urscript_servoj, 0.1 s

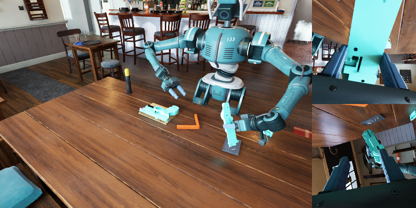R joints 69 63 -94 116 -52 18 118, 428 -90 933, 27 86 -43, -95 30 1, 52. L joints 79 45 -102 58 -31 83 -123, 501 233 895, -26 -77 -58, 88 -44 18, 55. Torso joints 392. Base. Camera 1279 373 1443, -69 -52 -51, -59 80 -3
servoj([1.2083, 1.1054, -1.6446, 2.0287, -0.9092, 0.3145, 2.0570]) # right
rq_move(135) # right
servoj([1.3826, 0.7911, -1.7796, 1.0096, -0.5459, 1.4474, -2.1482]) # left
rq_move(127) # left
set_torso([0.392])
set_base([0.000, 0.000, 0.0000])

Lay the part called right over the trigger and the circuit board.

servoj([1.0139, 1.0652, -1.4729, 2.0161, -0.7535, 0.2756, 1.8723]) # right
servoj([1.3120, 0.7597, -1.7219, 1.0296, -0.4379, 1.4422, -2.1047]) # left
rq_move(150) # left
